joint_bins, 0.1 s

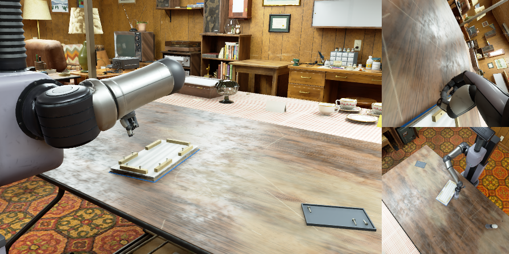R joints 101 4 71 87 62 54 -132, 520 166 57, 20 -19 -96, 70 71 0, 0, tips 15 34 90, 16 44 91, 6 37 59, -8 34 53. Torso joints 658. Base. Camera -304 -733 438, 76 59 -27, 62 -79 1

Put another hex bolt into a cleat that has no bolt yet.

122 132 130 128 131 121 130 2 128 128 128 128 128 128 128 128 128 128 128 128 128 128 128 128
